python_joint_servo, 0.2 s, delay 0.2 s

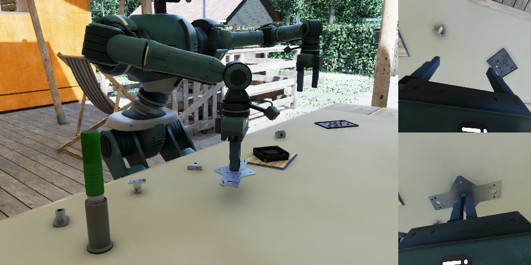R joints 94 40 -107 84 -85 77 14, 528 -234 80, 0 0 -100, 46 -89 0, 7. L joints 103 78 -96 109 -85 96 -149, 396 391 183, 0 0 -100, 0 100 0, 110. Torso joints 329. Base. Camera 1008 -883 379, -65 71 -26, 74 67 -1
right.servo_j([1.641, 0.704, -1.859, 1.459, -1.489, 1.335, 0.253])
right.gripper.move(0.007)
left.servo_j([1.793, 1.364, -1.670, 1.905, -1.489, 1.668, -2.598])
left.gripper.move(0.110)
torso.move(0.329)
base.move(0.000, 0.000, 0.000)

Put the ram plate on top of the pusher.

right.servo_j([1.705, 0.597, -1.813, 1.541, -1.456, 1.407, 0.494])
right.gripper.move(0.000)
left.servo_j([1.793, 1.365, -1.670, 1.907, -1.491, 1.667, -2.597])
